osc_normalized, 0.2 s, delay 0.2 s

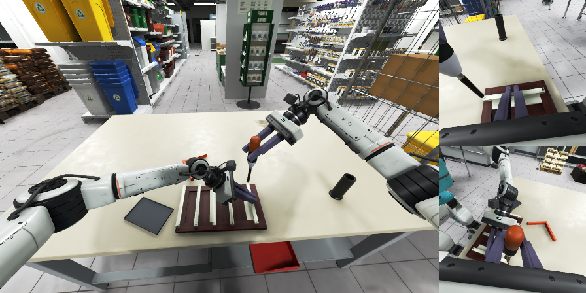R 542 -136 201, -13 75 -65, 98 18 0, 36. L 466 -151 38, -3 -74 -67, -100 3 0, 8. Base. Head -4 38. Camera 156 -6 537, 79 -6 -61, -7 -100 0

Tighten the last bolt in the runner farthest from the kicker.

[-0.188, -0.105, 0.021, 0.000, 0.000, 0.000, 0.60, 0.000, 0.000, 0.000, 0.000, 0.000, 0.000, 0.86, 0.000, 0.000, 0.000, 0.000, 0.000]
